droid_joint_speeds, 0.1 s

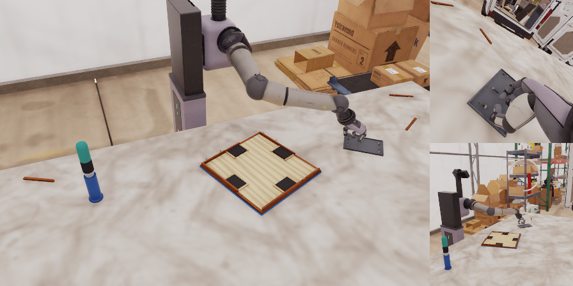R joints 119 104 54 78 -90 -47 16, 393 -580 27, 9 25 -96, 81 -59 -8, 5, tips 14 27 90, 15 52 92, 5 37 62, -8 34 55. Torso joints 668. Base. Camera -512 -1507 914, 27 75 -61, 94 -34 0

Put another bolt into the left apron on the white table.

[0.00, 0.00, 0.01, 0.01, -0.02, 0.00, 0.02, 0.94, 0.000, 0.000, 0.000, 0.000, 0.000, 0.000, 0.000, 0.000, 0.000, 0.000, 0.000, 0.000, 0.000, -0.038, 0.002, 0.00]
